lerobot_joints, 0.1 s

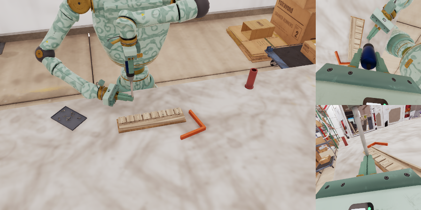R joints 17 46 -54 103 -21 26 -139, 400 -76 844, 41 91 -6, 91 -41 -1, 1. L joints 109 2 -96 93 133 -101 32, 405 -67 1024, -1 -1 -100, -100 -1 1, 37. Torso joints 317. Base. Camera 1365 -165 1711, -71 16 -69, 22 98 0
{"right_j1.pos": 17.1, "right_j2.pos": 46.4, "right_j3.pos": -53.9, "right_j4.pos": 103.1, "right_j5.pos": -21.5, "right_j6.pos": 26.3, "right_j7.pos": -139.5, "right_grip.pos": 1, "left_j1.pos": 109.3, "left_j2.pos": 1.7, "left_j3.pos": -95.5, "left_j4.pos": 92.7, "left_j5.pos": 132.7, "left_j6.pos": -101.2, "left_j7.pos": 31.6, "left_grip.pos": 34, "t1.pos": 317.0, "forward.pos": 0.0, "left.pos": 0.0, "turn_left.pos": 0.0}

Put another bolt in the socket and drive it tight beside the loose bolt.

{"right_j1.pos": 16.9, "right_j2.pos": 46.4, "right_j3.pos": -53.7, "right_j4.pos": 103.2, "right_j5.pos": -21.4, "right_j6.pos": 26.5, "right_j7.pos": -139.7, "right_grip.pos": 0, "left_j1.pos": 109.3, "left_j2.pos": 1.6, "left_j3.pos": -95.7, "left_j4.pos": 92.8, "left_j5.pos": 132.5, "left_j6.pos": -101.2, "left_j7.pos": 31.7, "left_grip.pos": 25, "t1.pos": 317.0, "forward.pos": 0.0, "left.pos": 0.0, "turn_left.pos": 0.0}
